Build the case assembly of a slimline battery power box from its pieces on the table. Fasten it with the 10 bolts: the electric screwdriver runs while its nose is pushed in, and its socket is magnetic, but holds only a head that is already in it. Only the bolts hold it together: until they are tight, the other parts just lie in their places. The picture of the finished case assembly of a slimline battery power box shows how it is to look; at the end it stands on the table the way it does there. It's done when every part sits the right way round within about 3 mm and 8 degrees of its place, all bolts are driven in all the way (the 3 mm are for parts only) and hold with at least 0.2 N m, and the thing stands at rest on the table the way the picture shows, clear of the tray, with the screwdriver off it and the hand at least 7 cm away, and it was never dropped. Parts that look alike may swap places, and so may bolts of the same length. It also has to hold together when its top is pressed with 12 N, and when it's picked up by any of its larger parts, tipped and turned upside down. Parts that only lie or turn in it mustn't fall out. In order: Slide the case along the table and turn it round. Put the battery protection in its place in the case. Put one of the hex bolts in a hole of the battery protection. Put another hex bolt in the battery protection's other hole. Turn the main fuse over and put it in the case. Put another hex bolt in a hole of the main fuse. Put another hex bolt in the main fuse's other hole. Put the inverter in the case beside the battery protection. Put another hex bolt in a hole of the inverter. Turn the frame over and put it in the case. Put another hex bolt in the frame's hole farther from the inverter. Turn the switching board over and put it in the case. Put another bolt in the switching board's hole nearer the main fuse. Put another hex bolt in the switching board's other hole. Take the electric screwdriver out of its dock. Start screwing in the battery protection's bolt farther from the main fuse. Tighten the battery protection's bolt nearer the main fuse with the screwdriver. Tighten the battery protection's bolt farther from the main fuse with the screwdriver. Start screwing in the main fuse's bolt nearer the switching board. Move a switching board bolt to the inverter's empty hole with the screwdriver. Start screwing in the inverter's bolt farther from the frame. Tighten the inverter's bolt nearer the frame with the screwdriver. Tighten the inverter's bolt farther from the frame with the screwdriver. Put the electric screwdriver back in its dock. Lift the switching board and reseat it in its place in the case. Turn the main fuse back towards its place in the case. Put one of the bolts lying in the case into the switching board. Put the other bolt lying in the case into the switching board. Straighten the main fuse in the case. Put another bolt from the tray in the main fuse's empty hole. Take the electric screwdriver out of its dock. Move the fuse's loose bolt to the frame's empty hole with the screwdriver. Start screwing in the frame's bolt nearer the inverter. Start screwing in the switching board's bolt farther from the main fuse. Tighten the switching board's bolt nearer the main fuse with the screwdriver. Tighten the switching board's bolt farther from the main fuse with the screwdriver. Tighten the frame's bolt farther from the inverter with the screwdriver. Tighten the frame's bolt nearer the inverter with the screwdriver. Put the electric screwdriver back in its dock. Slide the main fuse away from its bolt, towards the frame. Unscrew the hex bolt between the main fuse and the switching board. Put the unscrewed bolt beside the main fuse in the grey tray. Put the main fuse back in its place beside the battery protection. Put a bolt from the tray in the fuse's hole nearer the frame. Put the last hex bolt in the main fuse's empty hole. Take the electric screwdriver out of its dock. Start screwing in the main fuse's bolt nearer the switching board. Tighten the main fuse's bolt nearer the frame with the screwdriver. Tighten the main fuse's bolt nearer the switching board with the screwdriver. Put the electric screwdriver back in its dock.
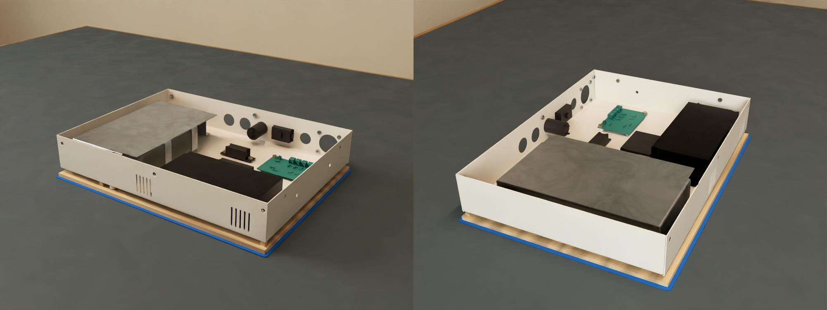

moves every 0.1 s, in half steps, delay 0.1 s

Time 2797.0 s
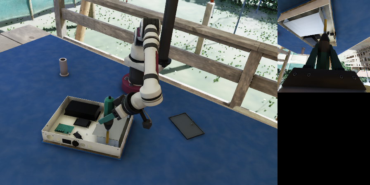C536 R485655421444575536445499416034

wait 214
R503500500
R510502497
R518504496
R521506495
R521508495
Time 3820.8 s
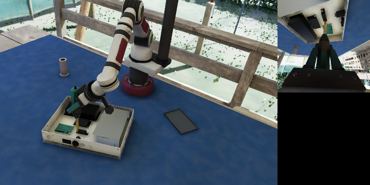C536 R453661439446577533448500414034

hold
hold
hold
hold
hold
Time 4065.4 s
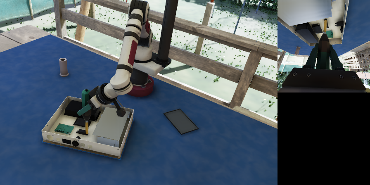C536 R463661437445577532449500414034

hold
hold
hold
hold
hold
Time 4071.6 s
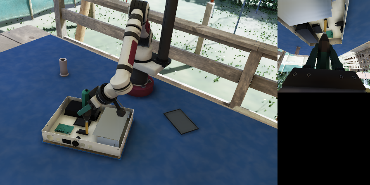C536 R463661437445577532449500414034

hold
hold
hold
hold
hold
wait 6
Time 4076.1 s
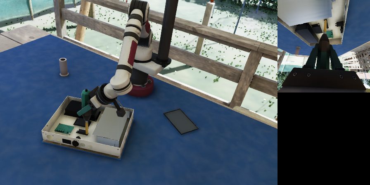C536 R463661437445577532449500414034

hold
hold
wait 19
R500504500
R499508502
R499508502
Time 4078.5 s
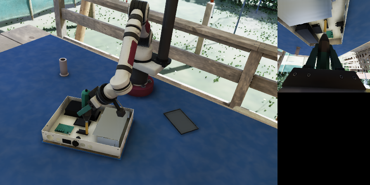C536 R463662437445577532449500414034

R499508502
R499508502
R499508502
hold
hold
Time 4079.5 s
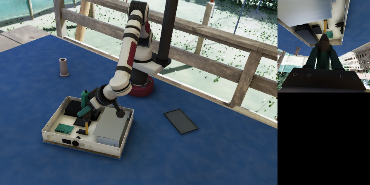C536 R463663437445577532449500414034

hold
hold
R499508502
hold
R499508502
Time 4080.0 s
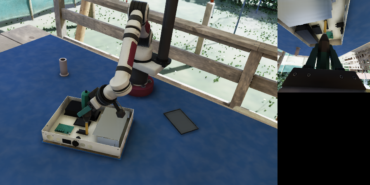C536 R463663437445577532449500414034

hold
R499508502
hold
hold
hold
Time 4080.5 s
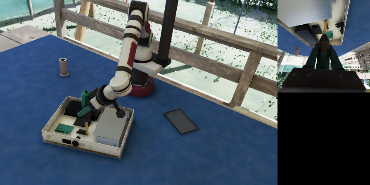C536 R463663437445577532449500414034

hold
hold
hold
hold
hold
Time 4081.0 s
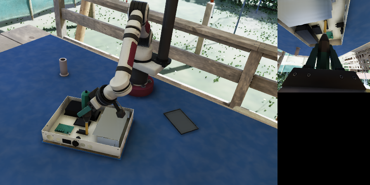C536 R463663437445577532449500414034

hold
hold
hold
hold
hold
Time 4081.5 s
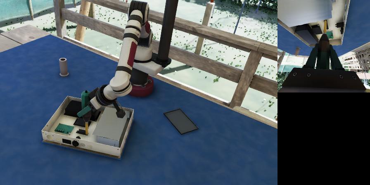C536 R463663437445577532449500414034

hold
hold
hold
hold
hold
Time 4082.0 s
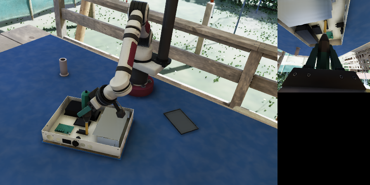C536 R463663437445577532449500414034

R499500502
R498482503
R496466502
R490462503
R479468505
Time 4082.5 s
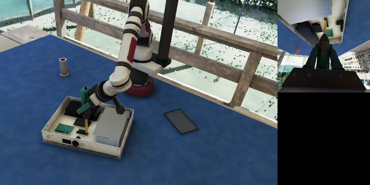C536 R462658437445577532449500414034

R460482508
R454496509500502500500
R465512507
R480518503
R492516501
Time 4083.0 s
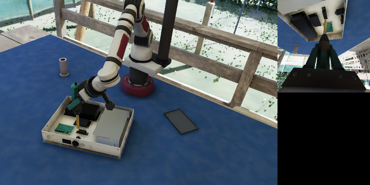C536 R453658439446577533448500414034

R500510500
R503506500
R504504498
hold
R503498500
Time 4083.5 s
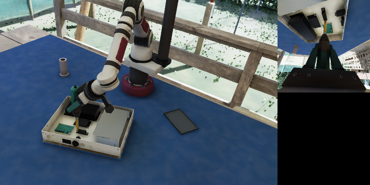C536 R453660439445577533449500414034

hold
hold
R500498500
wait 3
R500500500
R498504499
R498506499
R500508500
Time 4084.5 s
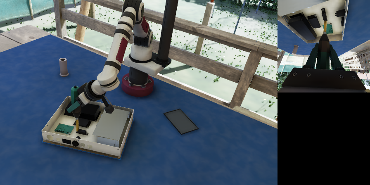C536 R453661439445577533448500414034

R499510502
R499512502
R497512500
hold
R499512502
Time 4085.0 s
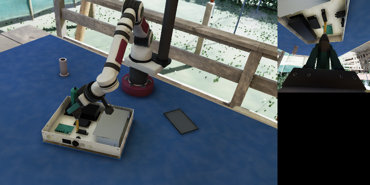C536 R453662439446578533448500414034

hold
hold
hold
hold
hold
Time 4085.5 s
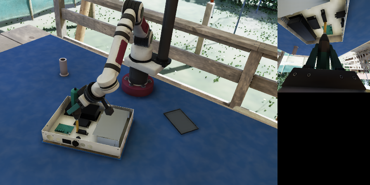C536 R453663439445577533448500414034

hold
hold
R499508502
hold
hold
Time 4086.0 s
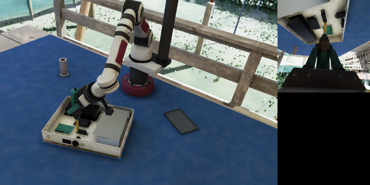C536 R453663439446577533449500414034

hold
R499508502
hold
R499508502
hold
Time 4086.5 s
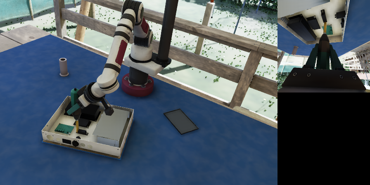C536 R453663439446577533449500414034

hold
R499508502
hold
hold
hold
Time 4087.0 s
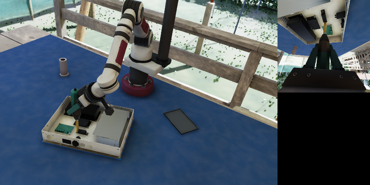C536 R453663439445577532449500414034

hold
hold
hold
hold
hold
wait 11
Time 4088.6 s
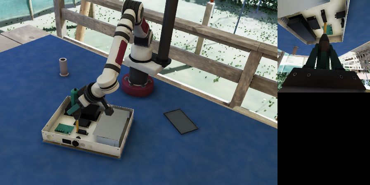C536 R453663439446577533449500414034

hold
hold
hold
hold
hold
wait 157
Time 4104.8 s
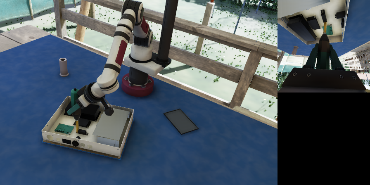C536 R453663439446577533448500414034

hold
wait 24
R499494502
R499474502
R496462505
R493460507502502501500
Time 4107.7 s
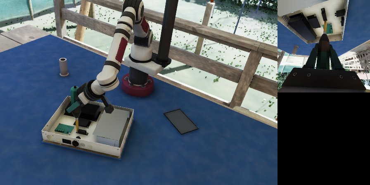C536 R453660439446577532449500414034

R480468518502508501500
R463474530502514501500
R450472545500520500500
R440468558499526502500
R435468569500530503500
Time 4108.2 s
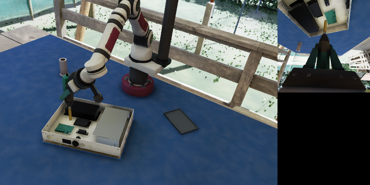C536 R444651447450577539438500421034

R435468576503530502500
R437470580502530501500
R440470583502530501500
R448470586502530501500
R455468586502530501500
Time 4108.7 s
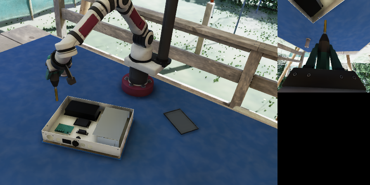C536 R427644469463577552419500441034

R460472589502532501500
R463476595502532501500
R469480596502532501500
R475484596502532501500
R481490597502532501500
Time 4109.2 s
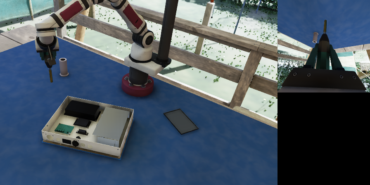C536 R417638494479577560405500468034

R486492601502534501500
R490494602502534501500
R494496604500534500500
R500496606501532498500
R504494607503532500500
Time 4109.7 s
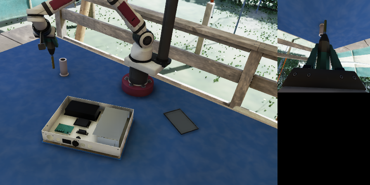C536 R414637522499577563400500498034

R512492603502534501500
R515492598500534500500
R515494585500528500500
R514496569503524500500
R510502547503516500500
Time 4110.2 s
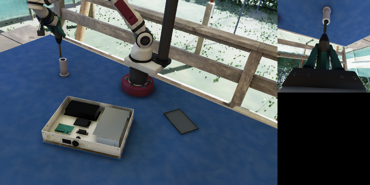C536 R417635548517578561404500527034

R505512524502508501500
R501514508500504500500
hold
hold
hold
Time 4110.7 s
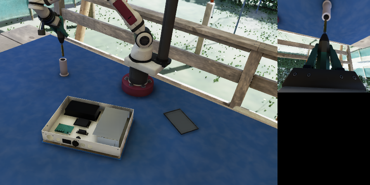C536 R418638552521577560406500533034

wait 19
R500512500
R499530502502500501500
R497542500
R498548499
R500552497
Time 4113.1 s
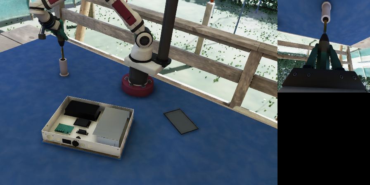C536 R418644553521577561406499533034

R501552498
R501552498
R500550497
R498542499
R500530500
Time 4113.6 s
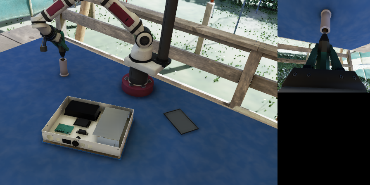C536 R418658552521577561406499533034

R500522500
R498516499
R498510499
hold
hold
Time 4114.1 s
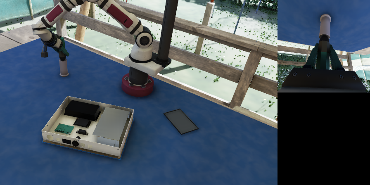C536 R418665552521577561406500533034

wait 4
R500500500500498500528
R500502500
hold
hold
hold
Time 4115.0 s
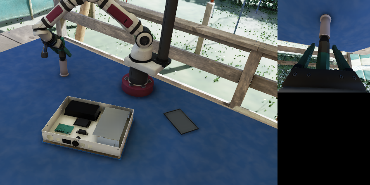C536 R418665552520577561405500532062

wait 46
R498494496
R495482486
R492470477
R490460470
R489458467
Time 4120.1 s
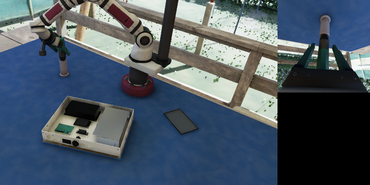C536 R417660549520577561405499532062

R489462467
R492470474500502500500
R493478483
R494484491
hold
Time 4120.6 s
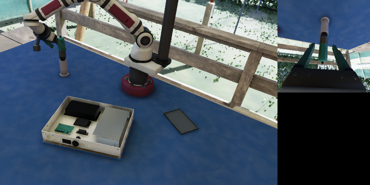C536 R414652542520577560405499533062

hold
R500500500
hold
hold
hold
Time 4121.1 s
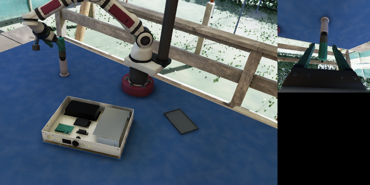C536 R414651541520577560405499533062

hold
hold
hold
hold
hold
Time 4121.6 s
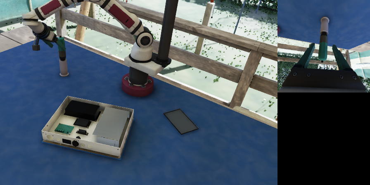C536 R414651542520577561405499533062

done
